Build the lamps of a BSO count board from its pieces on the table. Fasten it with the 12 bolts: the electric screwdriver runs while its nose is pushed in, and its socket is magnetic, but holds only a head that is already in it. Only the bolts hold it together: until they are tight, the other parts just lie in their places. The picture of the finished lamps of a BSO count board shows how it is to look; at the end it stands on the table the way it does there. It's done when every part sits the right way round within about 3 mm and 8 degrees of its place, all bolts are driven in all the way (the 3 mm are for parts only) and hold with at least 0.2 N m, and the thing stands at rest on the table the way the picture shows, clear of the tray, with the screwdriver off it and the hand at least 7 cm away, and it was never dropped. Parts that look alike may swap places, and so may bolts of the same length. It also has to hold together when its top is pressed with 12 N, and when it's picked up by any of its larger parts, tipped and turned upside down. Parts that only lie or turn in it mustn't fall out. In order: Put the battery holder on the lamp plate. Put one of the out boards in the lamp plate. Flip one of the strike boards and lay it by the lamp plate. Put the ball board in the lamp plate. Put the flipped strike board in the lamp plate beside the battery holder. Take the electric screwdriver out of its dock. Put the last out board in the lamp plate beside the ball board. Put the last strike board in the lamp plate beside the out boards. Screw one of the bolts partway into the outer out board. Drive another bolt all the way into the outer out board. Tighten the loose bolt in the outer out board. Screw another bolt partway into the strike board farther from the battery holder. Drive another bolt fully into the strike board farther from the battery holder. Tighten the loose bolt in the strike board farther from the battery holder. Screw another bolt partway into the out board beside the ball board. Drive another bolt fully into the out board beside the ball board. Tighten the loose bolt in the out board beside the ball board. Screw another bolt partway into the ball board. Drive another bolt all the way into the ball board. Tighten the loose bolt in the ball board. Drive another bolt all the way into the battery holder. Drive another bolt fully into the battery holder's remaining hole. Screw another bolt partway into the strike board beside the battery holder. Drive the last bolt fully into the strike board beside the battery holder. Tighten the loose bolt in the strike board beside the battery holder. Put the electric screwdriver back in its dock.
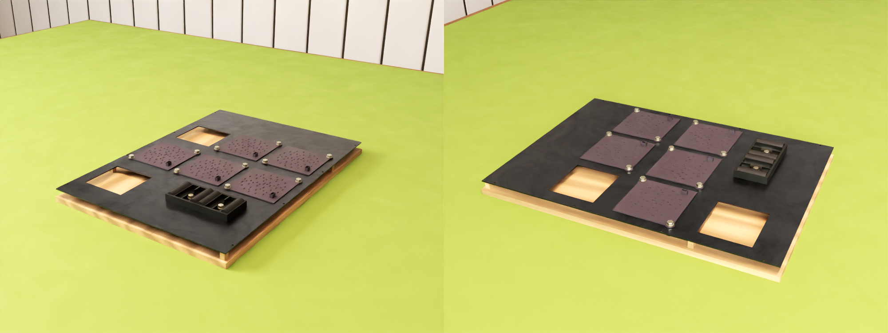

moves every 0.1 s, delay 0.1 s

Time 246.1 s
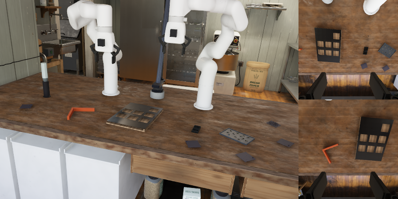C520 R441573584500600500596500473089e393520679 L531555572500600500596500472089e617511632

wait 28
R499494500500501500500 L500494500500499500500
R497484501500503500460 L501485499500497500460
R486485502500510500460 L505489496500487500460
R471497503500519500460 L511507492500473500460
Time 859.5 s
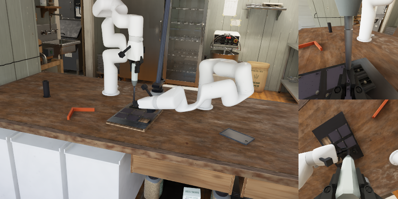C520 R481584595500600499435501576034e430509689 L483633593426530561564500577012e624579565

hold
hold
hold
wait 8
L502501499
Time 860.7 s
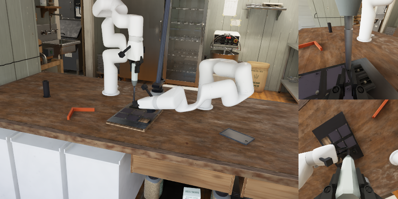C520 R481584595500600499435501576034e430509690 L483633593426530561564500577012e624579565

L507501495499500499500
L514503493498500498500
L519504498496500495500
R500501500 L520506506493500491500
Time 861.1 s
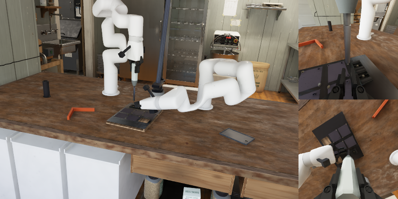C520 R481584595500600499435501576034e430509690 L488634591427533560563500577012e627577566

R500507500 L517504510492500490500
R499514501 L514505511492500490500
R499516501 L511507511493501492500
R500514500 L507508508495501495500
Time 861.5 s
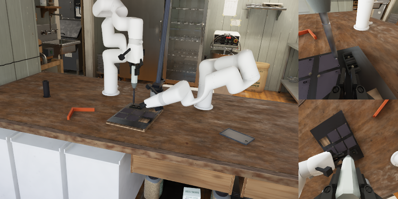C520 R480589595500600499435501576034e431509689 L495637596434551555564500577012e626559569

R500513500 L504508504498500497500
R499511500 L501506503499500498500
R500507500 L500503500
R500504499
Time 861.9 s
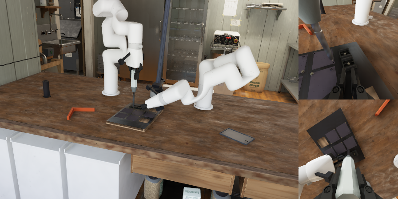C520 R480594595500600499435501576034e431508688 L496640597435555553564500577012e624557569

R500502500
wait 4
R500499500
hold
hold
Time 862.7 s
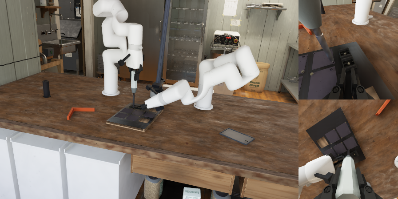C520 R480595595500600499435501576034e431508688 L496640597435555553564500577012e624557569

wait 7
R500500501 L500501500
R501502501 L500502500
hold
R500500500 L500501500
R500500500 L500501500
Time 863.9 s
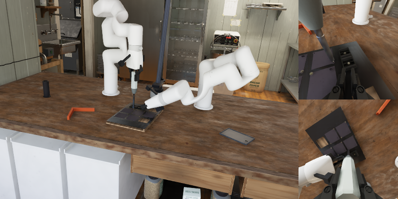C520 R480596596500600499435501576034e431508688 L496640597436555553564500577012e624557569

L500502500
hold
R500499500
L500503500
hold
R499499500
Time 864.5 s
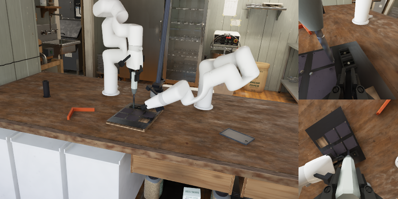C520 R480596596500600499435501576034e431508688 L496640597435554554564500577012e624557569

hold
R500500500
hold
hold
hold
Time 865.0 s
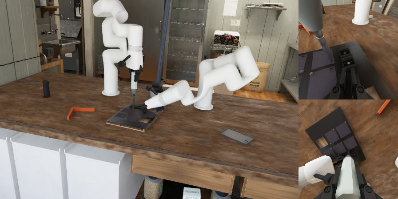C520 R480596596500600499435501576034e431508688 L496640597435554554564500577012e624557569

R500500500
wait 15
R500499500
R500498500
R500497500
hold
hold
hold
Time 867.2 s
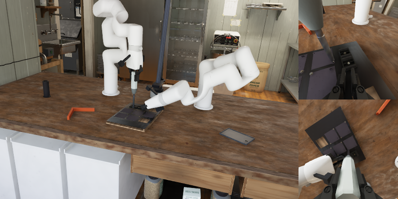C520 R480596596500600499435501576034e431508688 L496640597435554554564500577012e624557569

hold
R501499500
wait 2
R500500500
hold
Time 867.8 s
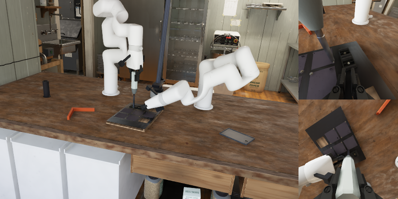C520 R481596596500600499435501576034e431508688 L496640597435554554564500577012e624557569

R499500500
hold
hold
hold
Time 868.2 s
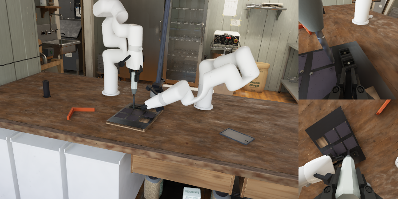C520 R480596596500600499435501576034e431508688 L496640597435554554564500577012e624557569

R500500500
hold
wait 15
R500500500
R500500499
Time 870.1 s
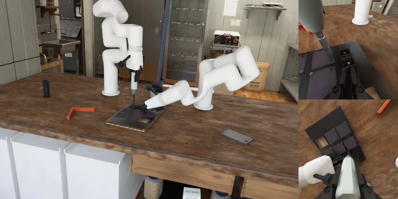C520 R480597596500600499435501576034e431508688 L496640597435554554564500577012e624557569

R500501499
hold
hold
L500504500
